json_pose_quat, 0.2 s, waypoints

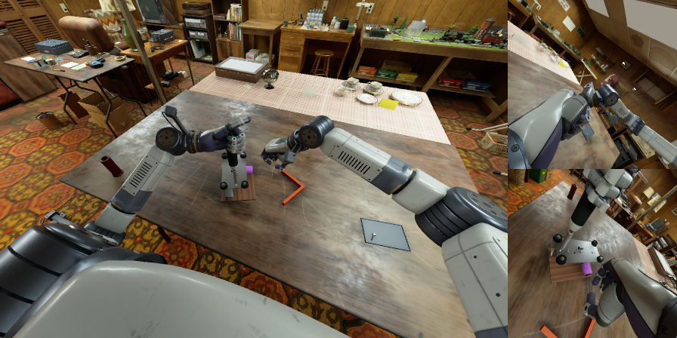R 545 122 171, 0 0 -100, 26 97 0, 6, tips 17 32 106, 18 63 108, 6 43 74, -10 40 66, -21 39 59. L 444 175 332, -26 -96 -4, -96 26 -4, 0, tips 54 -100 78, 23 -36 61, 5 -31 62, -11 -28 59, -28 -40 72. Base. Head 22 49. Camera 122 29 654, 60 24 -76, 37 -93 0
{"right": {"position": [0.545, 0.122, 0.171], "rotation": [0.000, 0.132, 0.991, 0.000], "gripper": 0.006, "thumb": [0.017, 0.032, 0.106], "index": [0.018, 0.063, 0.108], "middle": [0.006, 0.043, 0.074], "ring": [-0.010, 0.040, 0.066], "little": [-0.021, 0.039, 0.059]}, "left": {"position": [0.444, 0.175, 0.332], "rotation": [0.540, 0.426, -0.583, 0.433], "gripper": 0.000, "thumb": [0.054, -0.100, 0.078], "index": [0.023, -0.036, 0.061], "middle": [0.005, -0.031, 0.062], "ring": [-0.011, -0.028, 0.059], "little": [-0.028, -0.040, 0.072]}, "base": [0.000, 0.000, 0.000], "head": [0.384, 0.862]}

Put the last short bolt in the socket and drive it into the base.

{"right": {"position": [0.544, 0.122, 0.171], "thumb": [0.017, 0.031, 0.106], "index": [0.018, 0.063, 0.107], "ring": [-0.010, 0.039, 0.066]}, "left": {"position": [0.443, 0.175, 0.330], "rotation": [0.538, 0.427, -0.584, 0.432], "thumb": [0.054, -0.099, 0.078], "index": [0.022, -0.039, 0.059], "middle": [0.005, -0.036, 0.056], "ring": [-0.011, -0.033, 0.054], "little": [-0.028, -0.041, 0.071]}, "head": [0.382, 0.862]}
